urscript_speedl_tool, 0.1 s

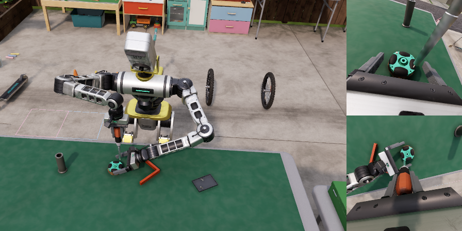R -222 1060 1163, 0 100 0, -100 0 9, 30. L -236 1249 1143, -90 44 -3, -3 0 100, 104. Base. Camera 1286, 3 62 78, 100 -5 0

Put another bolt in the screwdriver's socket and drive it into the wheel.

speedl(in_tool([0.001, -0.004, 0.058, 0.00, 0.00, 0.00]), a=5) # right
rq_move(255) # right
speedl(in_tool([-0.041, 0.003, 0.051, 0.00, 0.00, 0.00]), a=5) # left
rq_move(13) # left
set_base([0.000, 0.000, 0.00])
